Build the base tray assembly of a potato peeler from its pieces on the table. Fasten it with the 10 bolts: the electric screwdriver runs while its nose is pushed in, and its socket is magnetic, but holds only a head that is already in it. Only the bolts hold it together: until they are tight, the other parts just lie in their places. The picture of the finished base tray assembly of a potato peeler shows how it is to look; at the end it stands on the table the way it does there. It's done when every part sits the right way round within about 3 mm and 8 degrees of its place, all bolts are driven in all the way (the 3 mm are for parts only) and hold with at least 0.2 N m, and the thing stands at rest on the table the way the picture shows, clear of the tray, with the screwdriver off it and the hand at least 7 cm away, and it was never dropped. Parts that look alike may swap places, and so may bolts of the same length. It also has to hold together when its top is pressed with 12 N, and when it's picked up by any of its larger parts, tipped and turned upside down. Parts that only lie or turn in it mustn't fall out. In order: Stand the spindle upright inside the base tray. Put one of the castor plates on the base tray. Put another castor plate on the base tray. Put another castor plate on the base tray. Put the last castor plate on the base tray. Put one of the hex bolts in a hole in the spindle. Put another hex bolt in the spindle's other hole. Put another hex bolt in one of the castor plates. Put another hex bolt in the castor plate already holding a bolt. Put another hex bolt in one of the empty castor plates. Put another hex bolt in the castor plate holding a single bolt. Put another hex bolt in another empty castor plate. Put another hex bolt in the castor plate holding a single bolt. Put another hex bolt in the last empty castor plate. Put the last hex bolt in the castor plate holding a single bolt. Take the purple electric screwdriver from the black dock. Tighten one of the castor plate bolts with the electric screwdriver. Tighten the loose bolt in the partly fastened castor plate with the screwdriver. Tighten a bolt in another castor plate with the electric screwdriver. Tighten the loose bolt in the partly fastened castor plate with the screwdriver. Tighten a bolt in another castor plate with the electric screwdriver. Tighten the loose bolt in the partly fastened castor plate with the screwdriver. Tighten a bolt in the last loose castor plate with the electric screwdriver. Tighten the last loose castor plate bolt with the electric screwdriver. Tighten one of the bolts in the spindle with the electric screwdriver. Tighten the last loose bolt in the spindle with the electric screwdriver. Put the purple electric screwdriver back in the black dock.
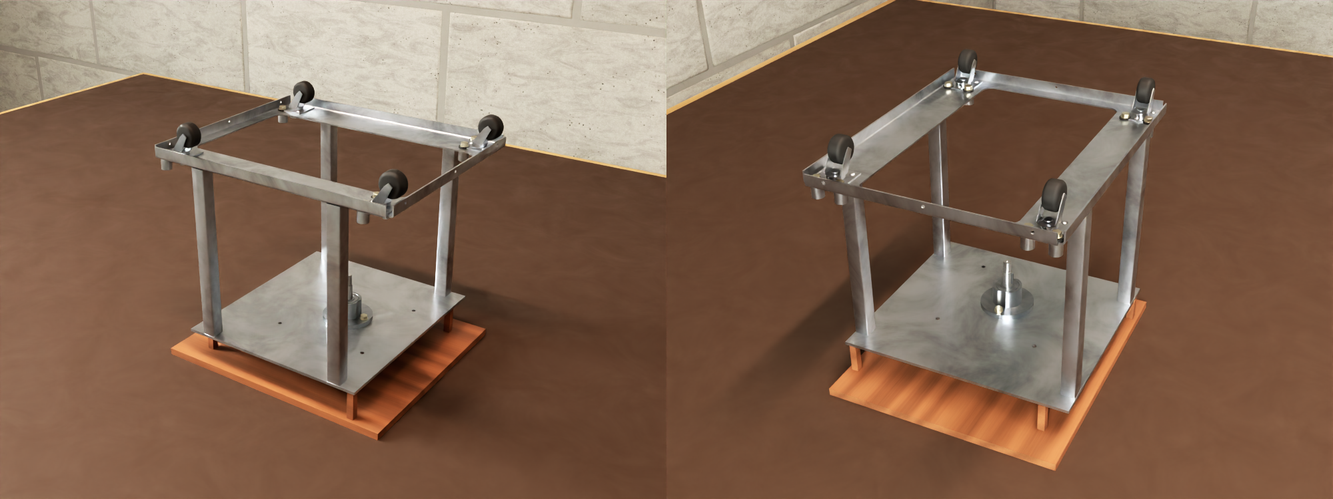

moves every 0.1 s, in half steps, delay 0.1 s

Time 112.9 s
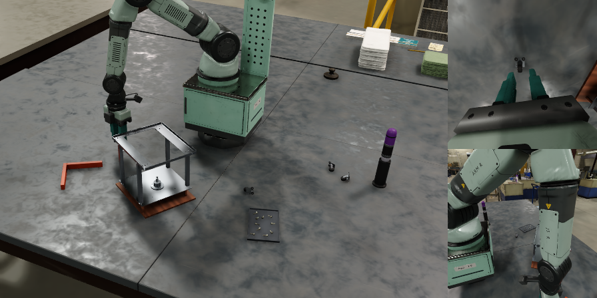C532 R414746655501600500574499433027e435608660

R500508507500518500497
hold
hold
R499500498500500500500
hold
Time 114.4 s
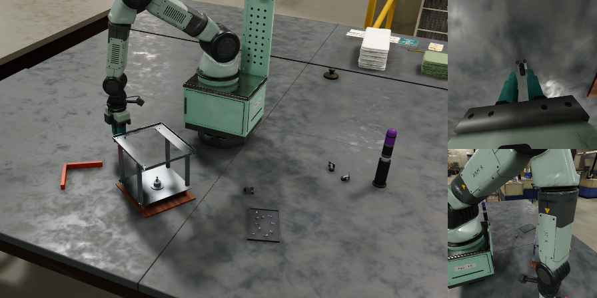C532 R414748657500600500566500425023e434610660

R500500500500500500497
hold
hold
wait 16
R502508499
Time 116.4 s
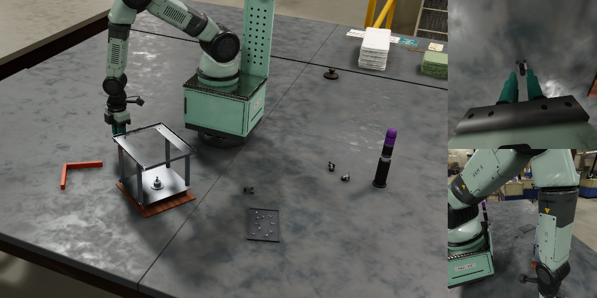C532 R414748657500600500566500425022e434610660

R502516499
R500524500
R500526500500498500500
R501522502
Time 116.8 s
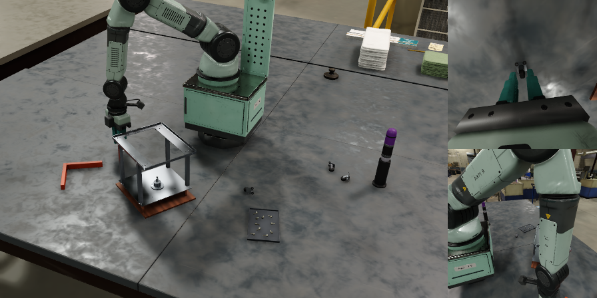C532 R414751656500600500566500425022e432612660

R501516502
hold
hold
R499500498500500500478
